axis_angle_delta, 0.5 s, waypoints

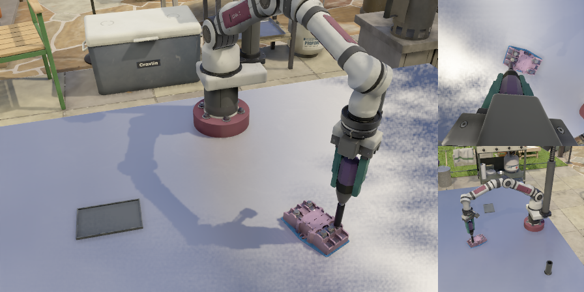R 514 117 151, -1 0 -100, -81 -59 1, 34. Camera 1089 -298 744, -78 21 -59, 27 96 -1

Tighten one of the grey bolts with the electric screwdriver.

position: 0.0 0.0 -0.5; gripper: 2.4
